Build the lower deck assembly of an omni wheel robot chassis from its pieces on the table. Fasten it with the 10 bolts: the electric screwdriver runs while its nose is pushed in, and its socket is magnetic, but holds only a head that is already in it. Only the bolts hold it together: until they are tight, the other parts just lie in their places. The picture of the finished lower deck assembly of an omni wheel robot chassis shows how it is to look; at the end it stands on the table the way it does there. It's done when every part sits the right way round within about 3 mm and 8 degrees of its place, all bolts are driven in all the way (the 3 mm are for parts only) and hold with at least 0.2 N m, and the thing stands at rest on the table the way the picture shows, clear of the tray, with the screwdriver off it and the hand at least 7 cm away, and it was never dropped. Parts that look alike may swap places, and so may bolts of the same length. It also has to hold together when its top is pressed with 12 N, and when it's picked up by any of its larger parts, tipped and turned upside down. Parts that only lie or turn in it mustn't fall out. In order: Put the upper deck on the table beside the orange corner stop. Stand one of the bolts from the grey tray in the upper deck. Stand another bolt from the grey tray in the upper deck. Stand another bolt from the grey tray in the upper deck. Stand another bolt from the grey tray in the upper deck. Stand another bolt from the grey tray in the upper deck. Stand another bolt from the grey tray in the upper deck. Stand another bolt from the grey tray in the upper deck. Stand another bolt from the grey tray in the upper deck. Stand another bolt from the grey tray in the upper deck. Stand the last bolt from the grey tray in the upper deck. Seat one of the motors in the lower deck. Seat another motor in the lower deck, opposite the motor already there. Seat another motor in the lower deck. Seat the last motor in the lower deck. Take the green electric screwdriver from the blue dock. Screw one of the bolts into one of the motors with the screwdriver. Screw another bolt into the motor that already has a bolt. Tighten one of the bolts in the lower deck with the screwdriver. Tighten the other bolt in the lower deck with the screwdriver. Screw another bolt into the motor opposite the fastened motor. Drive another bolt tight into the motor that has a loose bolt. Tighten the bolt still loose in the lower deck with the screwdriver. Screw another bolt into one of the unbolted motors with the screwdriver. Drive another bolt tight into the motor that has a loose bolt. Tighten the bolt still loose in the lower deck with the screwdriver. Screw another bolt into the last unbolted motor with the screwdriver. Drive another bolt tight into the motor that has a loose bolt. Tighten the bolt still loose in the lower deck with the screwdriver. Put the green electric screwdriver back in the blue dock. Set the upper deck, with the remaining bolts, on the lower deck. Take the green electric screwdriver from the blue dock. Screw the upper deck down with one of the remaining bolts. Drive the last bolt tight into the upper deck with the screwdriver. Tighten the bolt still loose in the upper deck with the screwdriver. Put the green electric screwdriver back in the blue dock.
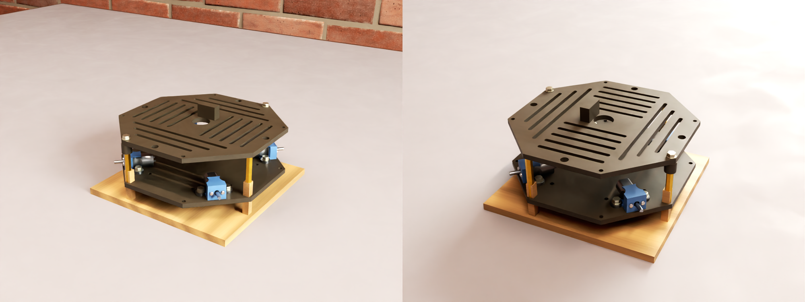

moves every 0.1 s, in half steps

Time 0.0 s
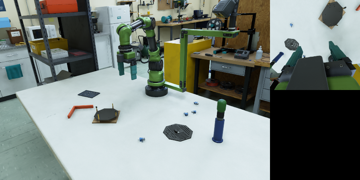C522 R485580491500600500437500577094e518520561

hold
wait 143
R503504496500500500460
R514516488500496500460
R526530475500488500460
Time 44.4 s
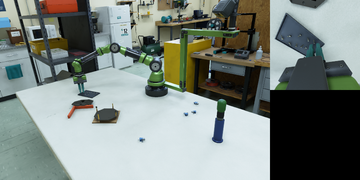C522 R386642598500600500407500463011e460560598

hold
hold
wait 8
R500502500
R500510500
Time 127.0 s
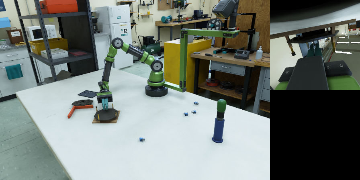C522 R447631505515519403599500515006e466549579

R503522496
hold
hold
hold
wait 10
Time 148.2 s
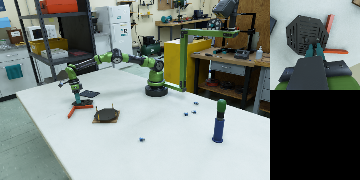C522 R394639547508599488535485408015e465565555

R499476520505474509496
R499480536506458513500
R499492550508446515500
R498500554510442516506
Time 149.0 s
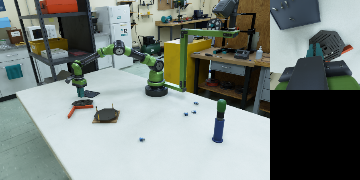C522 R394636567493600502589507455011e471552558

R498500554517440510500
R498498554519442509500
R498498554521444507500
R496498554522444505500
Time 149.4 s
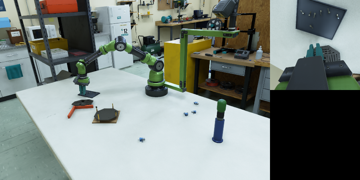C522 R394636578484598511599517499011e473546561

R496500556522442503500
R498500556524442503500
R498500554526444502500
R498502554526446500500
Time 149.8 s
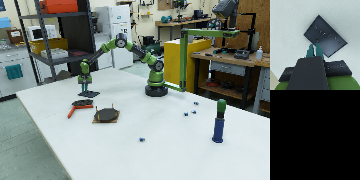C522 R394636590475595520589515543011e474543566

R498502554528446500500
R499504552528448500500
R500508546524456499500
R500520532514476498500
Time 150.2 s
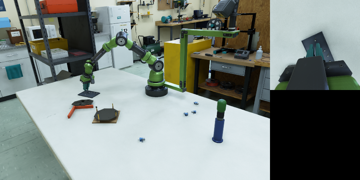C522 R393637602467590527566502575011e474541570

R499526518
R501518508
R500506502500500500500
hold
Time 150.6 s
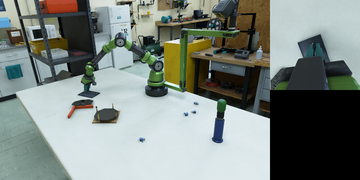C522 R393641604466590528564500577011e473542571

R500500500
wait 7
R500500500500500500508
hold
hold
hold
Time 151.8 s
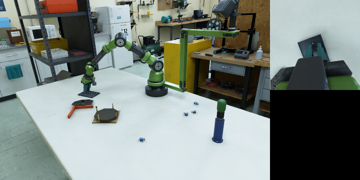C522 R393641604466590528564500577019e473542571

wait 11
R500504500
R500508500
hold
hold
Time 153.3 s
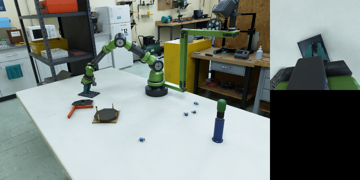C522 R393642604466590528564500577019e472543571

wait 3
R500502502
R497508504
R495512503
R496508501
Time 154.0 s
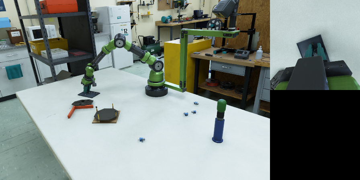C522 R393643604466590528564500577019e471544571

hold
R500500500
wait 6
R500500500500500500493
hold
hold
hold
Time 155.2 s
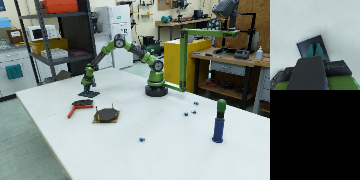C522 R393644605466590528564500577012e471544571

R500500500500500500496
hold
R500500500500500500497
hold
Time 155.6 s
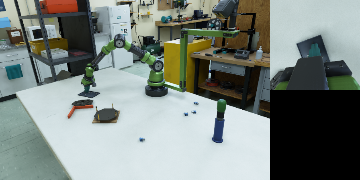C522 R393644605466590528564500577000e471544571

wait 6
R500500500500500500511
hold
hold
hold
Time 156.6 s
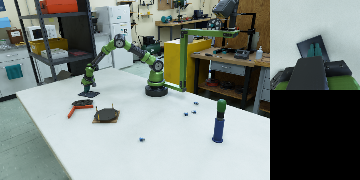C522 R393644605466590528564500577006e471544571

hold
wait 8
R500496500496506499500
R502484500486522500500
R506474501478538499500
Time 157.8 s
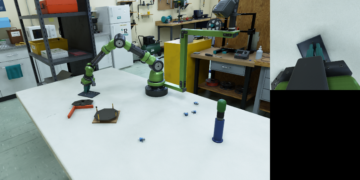C522 R393642605468591526569503572011e471543572

R510470499474550498500
R514472500474556498500
R518476501474556496500
R520478501474556496500
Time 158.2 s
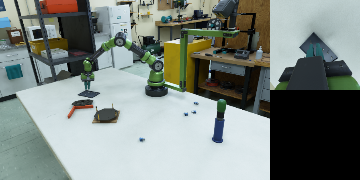C522 R395637604477595520589513543011e472542574

R522476503477558495500
R522476501479558493500
R520476499481558491500
R520478499481560491500
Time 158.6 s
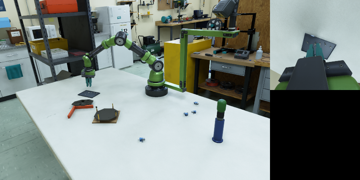C522 R401631605489599509599512494011e473541574

R520478499483560490500
R520478501486554488500
R522478501489540490500
R518480503495526493500
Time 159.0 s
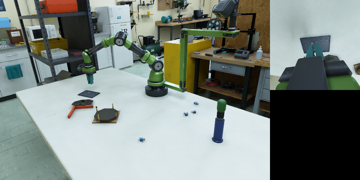C522 R405626604498600501590502455011e473541575

R510488499499512496500
hold
hold
hold
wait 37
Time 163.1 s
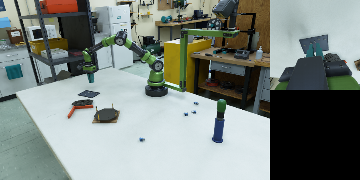C522 R406625604500600500587500451011e473541575

R496504499500494500500
R486514498500478500500
R477522495500462500500
R471524494500450500500
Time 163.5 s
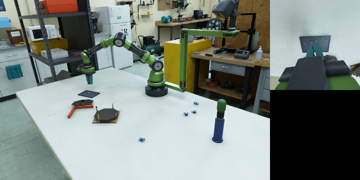C522 R403628604500600500595500469011e471543576

R468522496500446500500
R468522498498444500500
R470524498500444502500
R472526498500444502500
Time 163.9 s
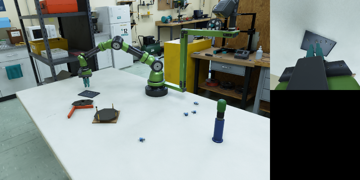C522 R396633603500600500599500511011e466548580

R474526496500444500500
R476528497500444500500
R480532497500450500500
R488534498500464500500
